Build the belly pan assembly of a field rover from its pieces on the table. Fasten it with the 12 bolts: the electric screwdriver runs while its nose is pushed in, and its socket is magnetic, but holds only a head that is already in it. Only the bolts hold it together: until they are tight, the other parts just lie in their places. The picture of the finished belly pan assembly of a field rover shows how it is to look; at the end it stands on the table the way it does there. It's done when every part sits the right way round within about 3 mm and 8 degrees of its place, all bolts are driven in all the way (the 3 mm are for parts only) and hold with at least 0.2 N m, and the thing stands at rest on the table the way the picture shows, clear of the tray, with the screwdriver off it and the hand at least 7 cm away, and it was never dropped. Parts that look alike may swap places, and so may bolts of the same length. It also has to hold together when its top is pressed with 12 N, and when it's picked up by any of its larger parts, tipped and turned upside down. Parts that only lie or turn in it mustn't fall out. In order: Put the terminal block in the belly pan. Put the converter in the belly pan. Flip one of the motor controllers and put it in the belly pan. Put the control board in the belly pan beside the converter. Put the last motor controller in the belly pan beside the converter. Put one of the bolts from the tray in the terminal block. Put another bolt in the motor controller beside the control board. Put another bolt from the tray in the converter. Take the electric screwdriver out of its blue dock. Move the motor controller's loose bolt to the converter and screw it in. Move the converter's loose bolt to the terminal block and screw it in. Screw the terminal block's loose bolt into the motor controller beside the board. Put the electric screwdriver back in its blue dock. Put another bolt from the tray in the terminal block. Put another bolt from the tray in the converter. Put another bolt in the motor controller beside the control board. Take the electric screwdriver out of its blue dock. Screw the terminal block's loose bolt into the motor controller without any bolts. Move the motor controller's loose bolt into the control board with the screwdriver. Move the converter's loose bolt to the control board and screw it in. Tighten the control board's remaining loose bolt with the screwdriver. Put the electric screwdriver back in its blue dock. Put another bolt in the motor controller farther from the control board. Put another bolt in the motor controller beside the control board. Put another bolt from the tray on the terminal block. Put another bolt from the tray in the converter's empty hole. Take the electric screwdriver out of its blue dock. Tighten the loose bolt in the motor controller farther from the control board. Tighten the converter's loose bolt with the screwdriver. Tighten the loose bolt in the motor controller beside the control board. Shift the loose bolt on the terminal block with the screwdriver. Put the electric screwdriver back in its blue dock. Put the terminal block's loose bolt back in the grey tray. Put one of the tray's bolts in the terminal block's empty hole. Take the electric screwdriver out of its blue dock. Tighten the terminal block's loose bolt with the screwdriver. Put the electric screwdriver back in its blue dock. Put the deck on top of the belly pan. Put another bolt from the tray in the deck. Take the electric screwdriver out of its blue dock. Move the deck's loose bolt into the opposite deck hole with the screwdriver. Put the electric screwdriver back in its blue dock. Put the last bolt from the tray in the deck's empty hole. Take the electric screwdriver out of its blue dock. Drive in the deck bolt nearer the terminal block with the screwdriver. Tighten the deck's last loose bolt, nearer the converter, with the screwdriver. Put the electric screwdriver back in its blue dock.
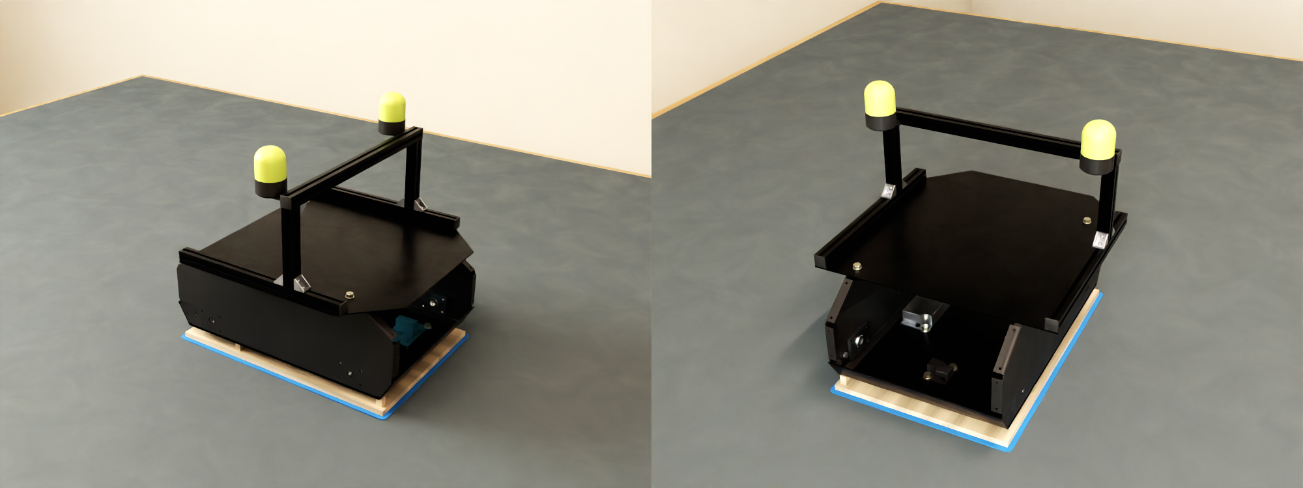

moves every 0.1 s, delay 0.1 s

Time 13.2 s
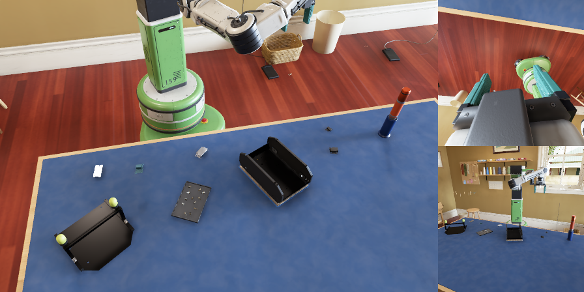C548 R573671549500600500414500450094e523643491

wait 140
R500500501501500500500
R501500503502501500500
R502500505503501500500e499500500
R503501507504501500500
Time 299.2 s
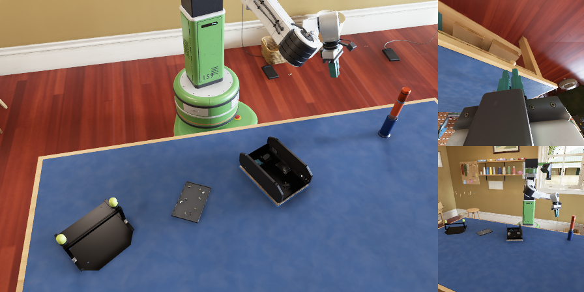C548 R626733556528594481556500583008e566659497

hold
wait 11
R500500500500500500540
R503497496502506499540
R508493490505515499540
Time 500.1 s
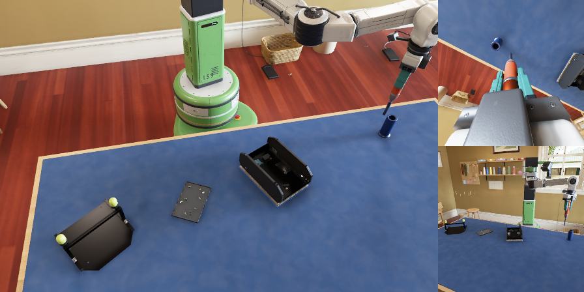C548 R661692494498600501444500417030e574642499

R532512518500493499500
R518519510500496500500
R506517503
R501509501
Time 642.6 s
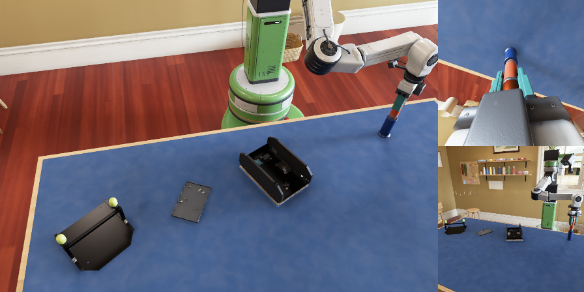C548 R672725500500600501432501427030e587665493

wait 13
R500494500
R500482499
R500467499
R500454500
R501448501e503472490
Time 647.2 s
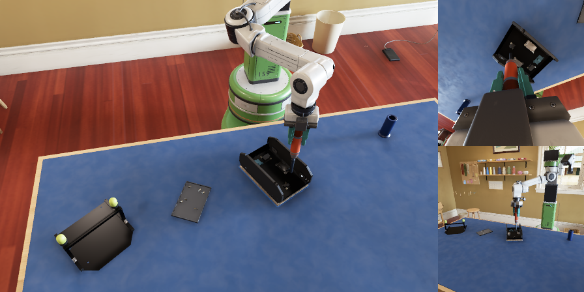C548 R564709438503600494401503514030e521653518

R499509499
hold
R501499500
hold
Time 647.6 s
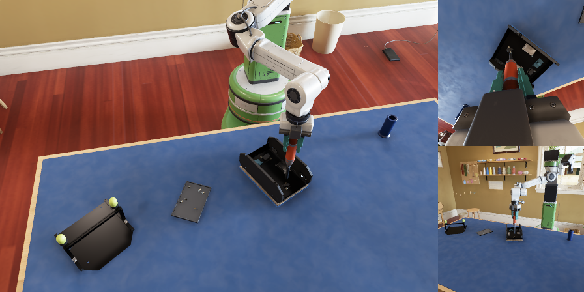C548 R562715437503600494401504516030e522655518

hold
hold
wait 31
R495504501
R489510502501499500500
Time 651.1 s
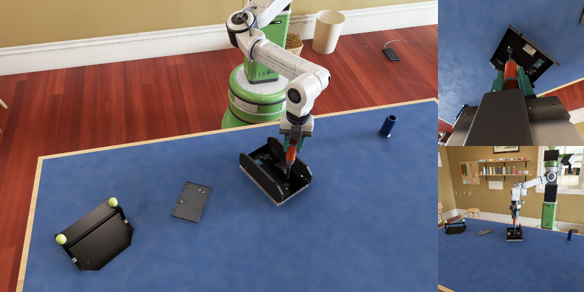C548 R562715437503600494401504516030e523656518

R490513501502499500500
R497511499503500501500
R501509497503500501500
R502507497502500501500
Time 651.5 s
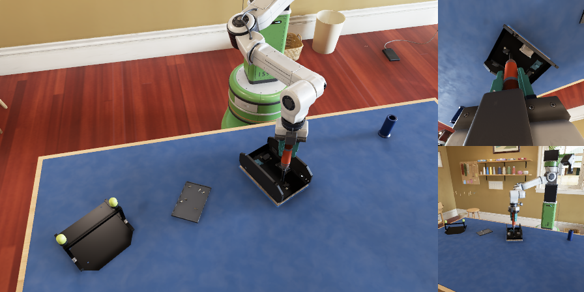C548 R560721437502600499401502515030e524658517

R501505498
R501503499
hold
hold
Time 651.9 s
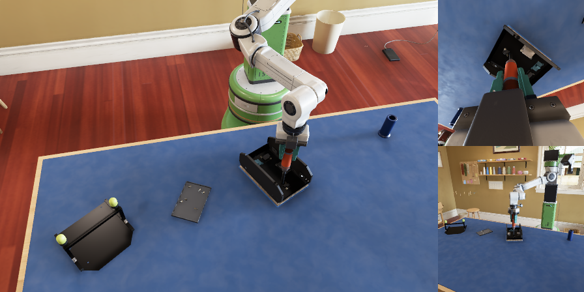C548 R560723436501600499401501515030e526658516

R500499500
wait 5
R500499501
hold
R500500500
hold
hold
hold
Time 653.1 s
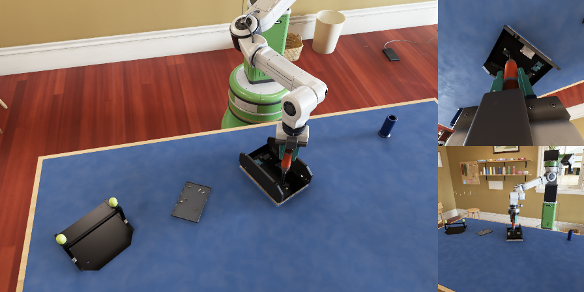C548 R560723436501600499401501515030e526658516

hold
hold
hold
hold
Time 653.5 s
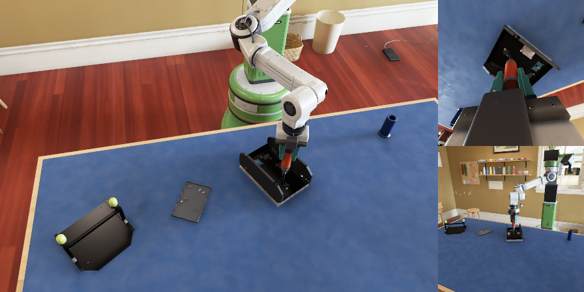C548 R560723436501600499401501515030e526658516

hold
hold
hold
hold
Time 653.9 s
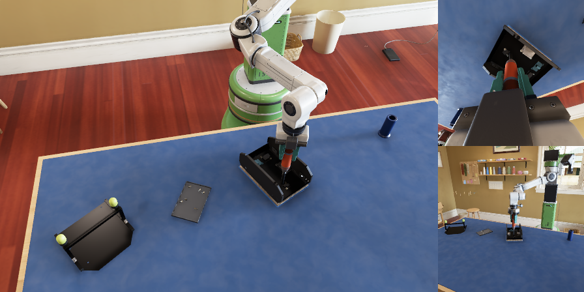C548 R560723436501600499401501515030e526658516

hold
hold
hold
hold
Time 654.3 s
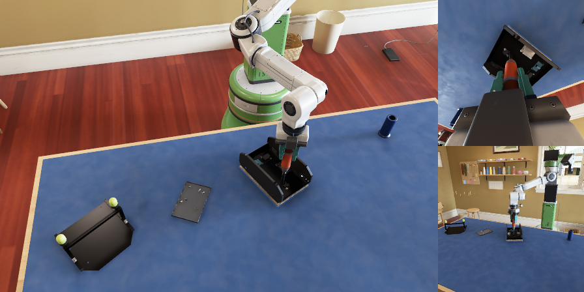C548 R560723436501600499401501515030e526658516

R501496501
R501492503499500500500
R502490504498500500500
R503490504497500499500
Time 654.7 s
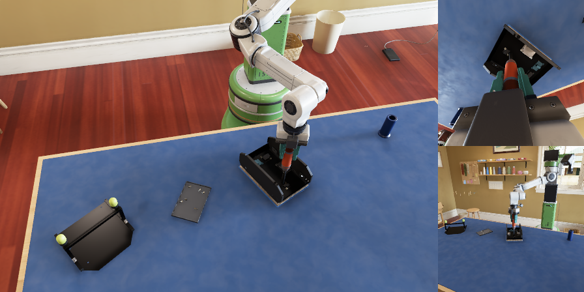C548 R560721437501600498401502515030e524658517

R505493505497500498500
R505496505497500499500
R505500503498500499500
R503503501
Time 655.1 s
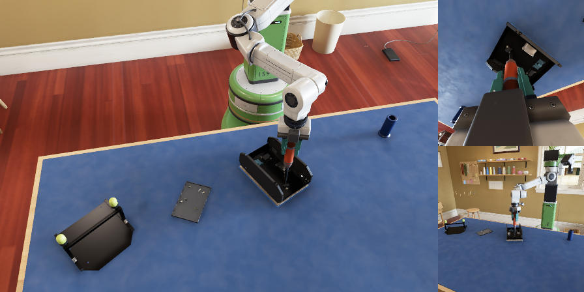C548 R562719439503600494401504515030e523659519

R501503500
R500502500
hold
R500500500
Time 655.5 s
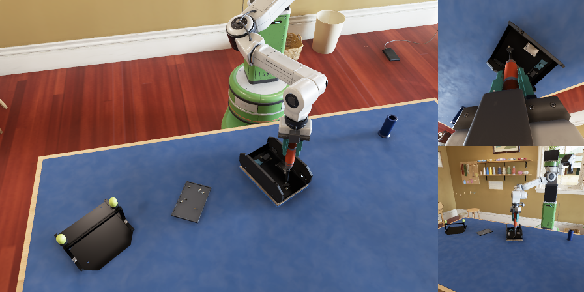C548 R563721439504600494401505515030e523660520

R500500500
R499500500
hold
R501500501
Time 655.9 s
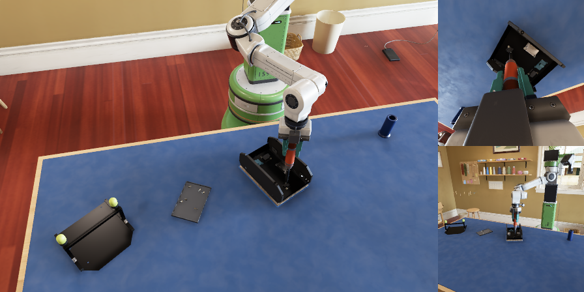C548 R562721439504600494401505515030e523661520

hold
R500499501
R499499501500500500500
hold
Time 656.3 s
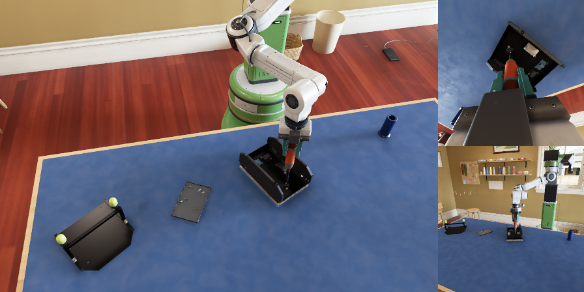C548 R563722439504600493401505515030e523661520

R500499500
hold
hold
hold
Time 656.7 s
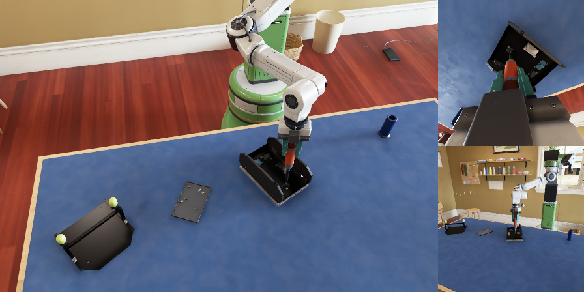C548 R563722439504600493401505515030e523661520

hold
hold
hold
hold
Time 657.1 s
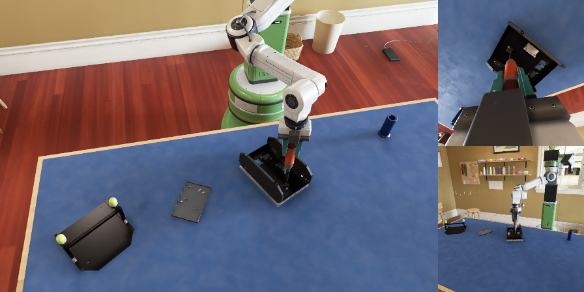C548 R563722439504600493401505515030e523661520

R500499501
R500500505497500501500
R500501511492500501500
R500501515490500500500
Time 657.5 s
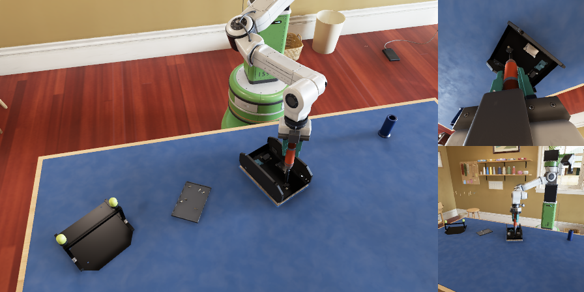C548 R563722440503599489401504515030e520663524

R500501514491500499500e487512527
R499502513491500498500
R498503513491500498500
R498504514490500498500
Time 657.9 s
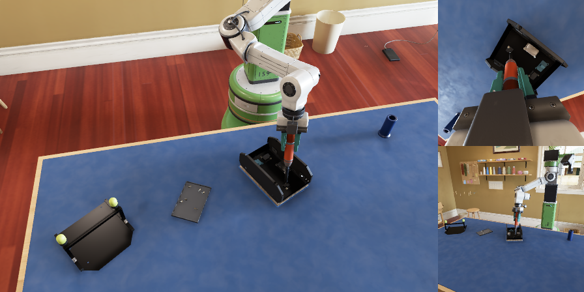C548 R562723446504596474401508514030e516670537

R498504514490500498500
R499504514491500498500e495515531
R499505512491500499500
R499506512491500499500
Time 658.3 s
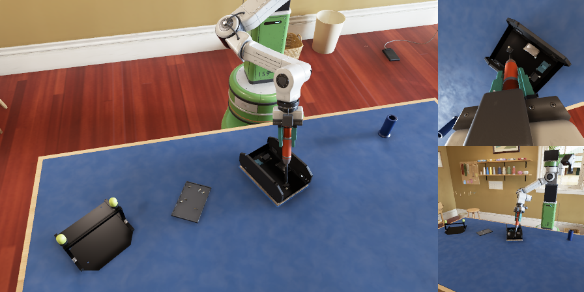C548 R561725451507592461402513513030e514675547

R499506511492500499500
R499504509493500499500
R500503507494500499500
R499503507495500499500
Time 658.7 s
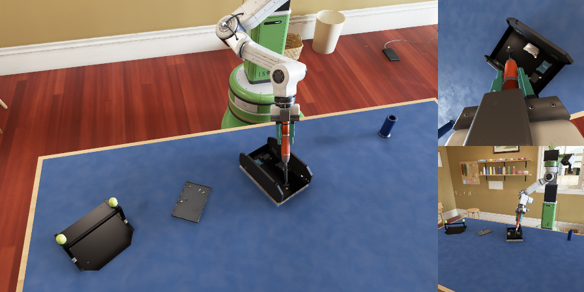C548 R561727455508586449402516511030e515682559

R499502505495500499500
R499501503497500499500
R500500501
hold
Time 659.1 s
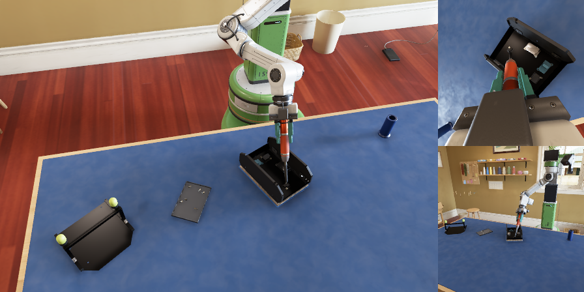C548 R561729457509582443402518510030e516686566

hold
hold
hold
hold
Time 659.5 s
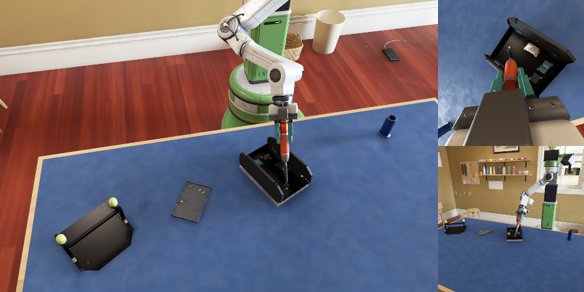C548 R561729457509582443402518510030e516686566

hold
hold
hold
hold
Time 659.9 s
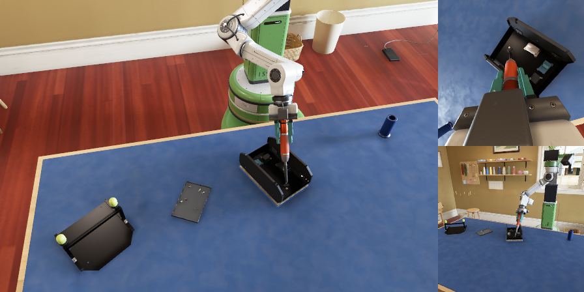C548 R561729457509582443402518510030e516686566

hold
hold
hold
hold
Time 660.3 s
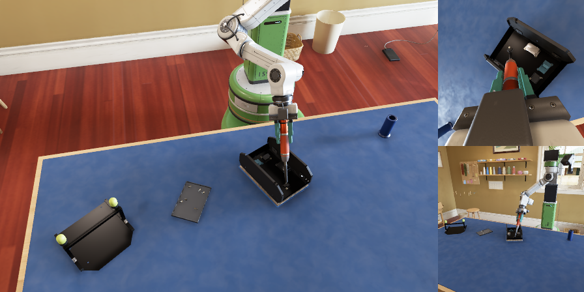C548 R561729457509582444402518510030e516686566

R500499500499500500500
hold
hold
hold
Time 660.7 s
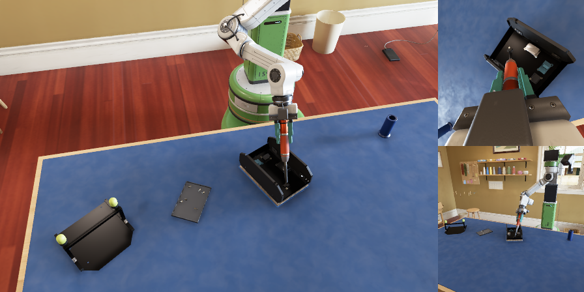C548 R561729457509582443402518510030e516686566

hold
hold
hold
hold
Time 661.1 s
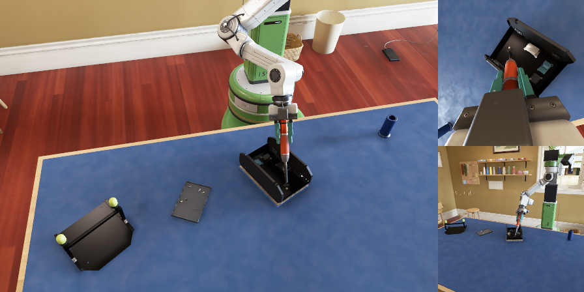C548 R561729457509582443402518510030e516686566

hold
hold
hold
hold
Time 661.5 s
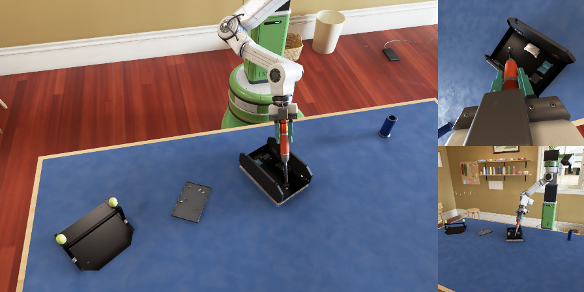C548 R561729457509582443402518510030e516686566

hold
R503499501499500502500
R506500502499501505500
R509499501499500509500
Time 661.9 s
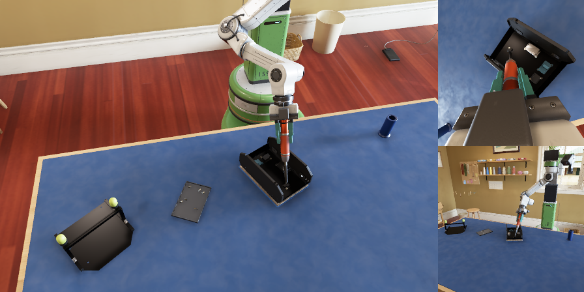C548 R562729457506581442402515510030e517687565

R510499501499497512500e502499486
R510499500500494514500
R509499500500492514500
R506499500501490512500
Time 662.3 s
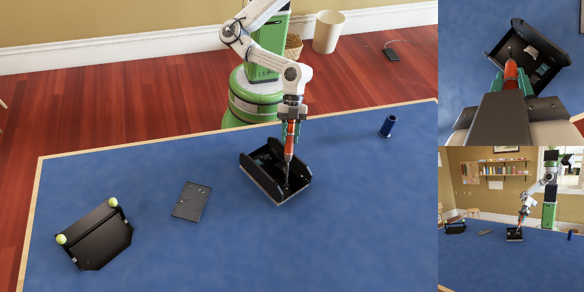C548 R566729457496581442400498505030e518687560

R502499500501489509500
R501499500501490507500
R501498500501492506500
R501498500501494503500
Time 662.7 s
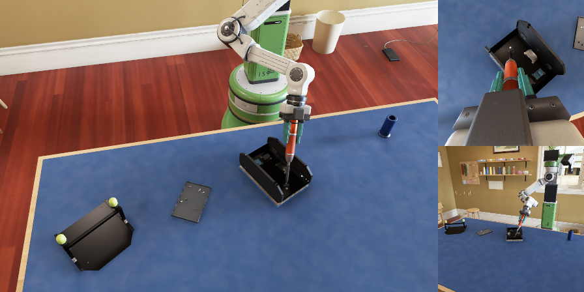C548 R567729457493581442402484490030e516682556

hold
hold
R501499500
hold
hold
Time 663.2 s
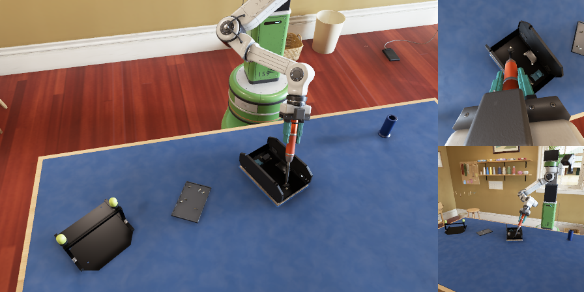C548 R566729457493582443403482487030e515680554

hold
R500497499501502498500
R500495498503506495500
R500492495505509493500
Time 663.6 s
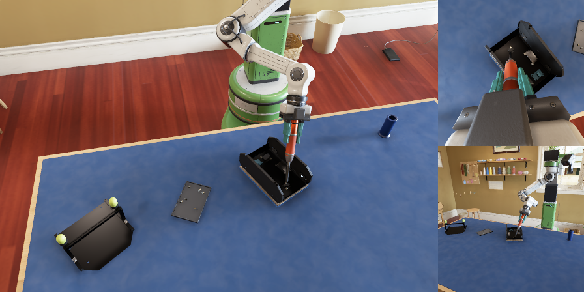C548 R566728457493583445402486490030e515681553

R499491492507510492500e503494483
R498489489510510492500
R497487486512510493500
R497487484514510494500
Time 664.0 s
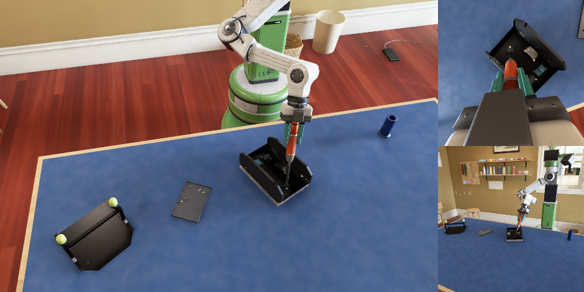C548 R566725453495590456400496502030e516678547

R496486482515510494500
R496485478516508495500
R496484474517504497500
R497486474515501498500
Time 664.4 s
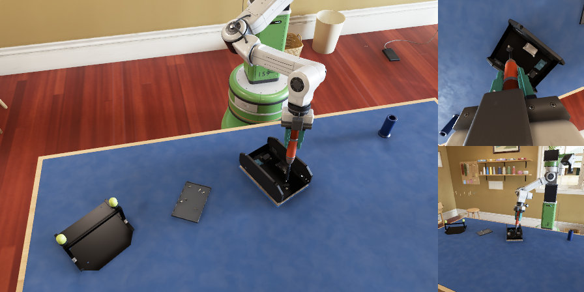C548 R564719444499598480401502515030e520671532

R496490476513500498500
R497494482510500499500
R499496489506500499500
R500497496
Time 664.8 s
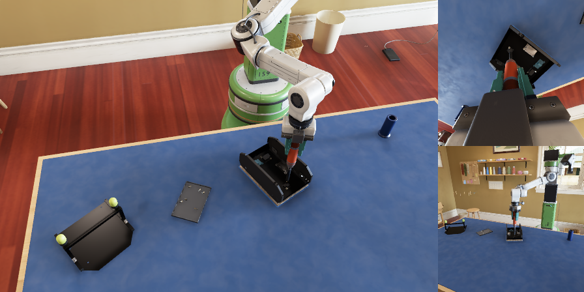C548 R564716435501600499401501515030e528660514

R500498499501500500500
hold
R500499500
hold
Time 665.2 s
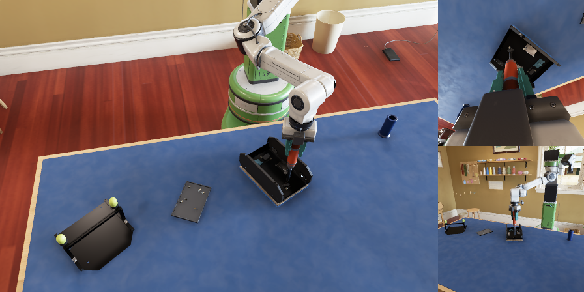C548 R564716434501600500401501515030e529660514

hold
hold
hold
hold
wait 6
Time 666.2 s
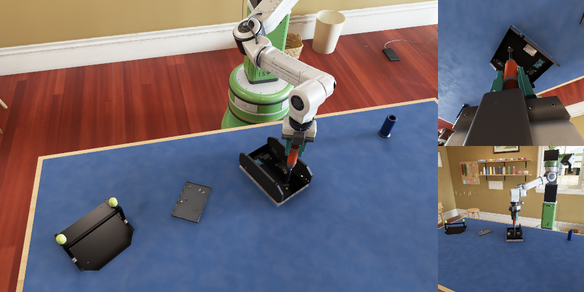C548 R564716434501600500401501515030e529660514

hold
hold
hold
hold
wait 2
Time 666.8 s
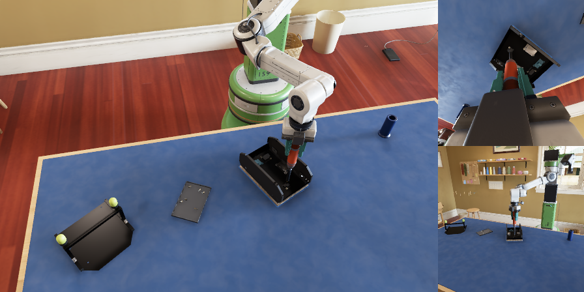C548 R564716434501600500401501515030e529660514

hold
hold
hold
hold
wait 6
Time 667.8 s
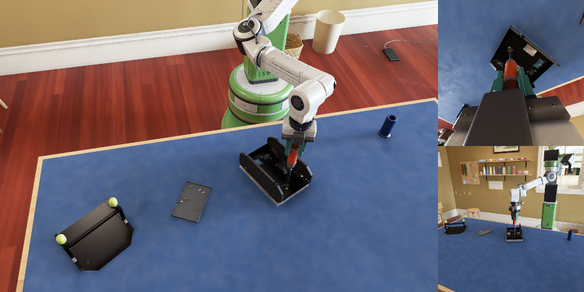C548 R564716434501600500401501515030e529660514

hold
hold
hold
hold
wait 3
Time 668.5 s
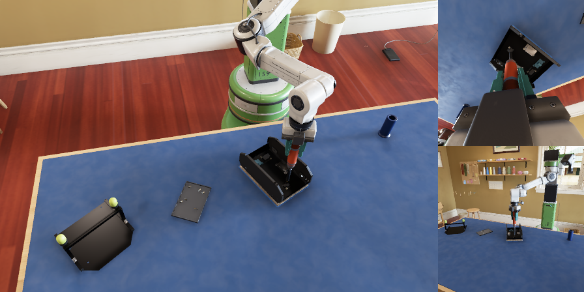C548 R564716434501600500401501515030e529660514

hold
hold
hold
hold
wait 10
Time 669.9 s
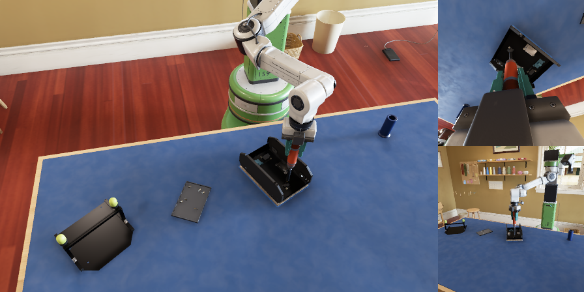C548 R564716434501600500401501515030e529660514

hold
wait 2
R501499506e495499503
R502500519501500501500
R502500528
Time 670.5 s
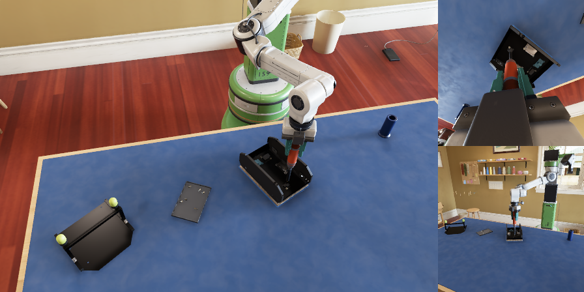C548 R564716436501600500401501515030e527661516

R502500529
R502501522501500500500
R501500511
R500499503
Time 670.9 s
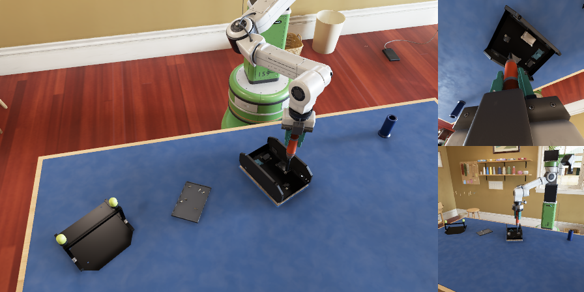C548 R565717446500600501401500515030e523664521

hold
hold
hold
hold
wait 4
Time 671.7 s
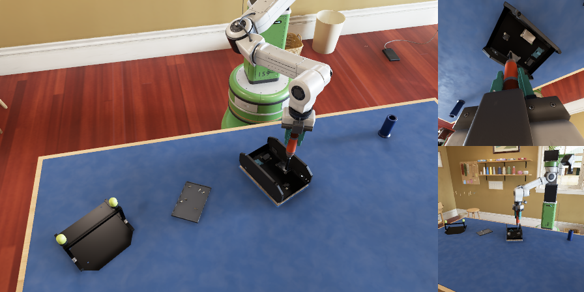C548 R564717447500600501401500515030e523664522

hold
hold
hold
hold
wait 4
